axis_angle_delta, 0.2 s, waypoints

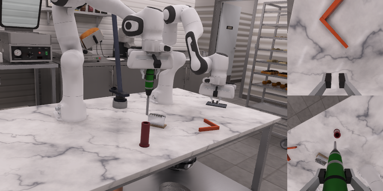R 527 -210 1078, 0 1 -100, -41 -91 -1, 35. L 519 329 891, 0 0 -100, -86 -50 0, 14. Camera 1328 -910 1257, -74 62 -25, 63 77 6

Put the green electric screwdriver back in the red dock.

right position: 1.8 -1.9 -0.5; rotation: 0.00 0.00 -1.00 4.5; gripper: 0.0
left position: 0.0 0.0 0.0
